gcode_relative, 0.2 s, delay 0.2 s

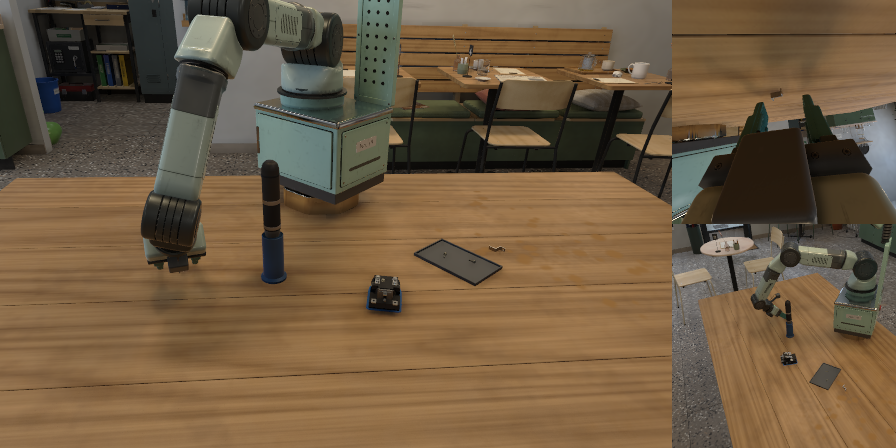R 441 28 32, -36 -61 -70, 86 -50 0, 51. Camera 868 742 508, -70 -55 -45, -63 77 3

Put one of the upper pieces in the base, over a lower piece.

G91 G1 X0.0 Y-0.1 Z-0.5 A0.0 B0.0 C0.0 S43.4
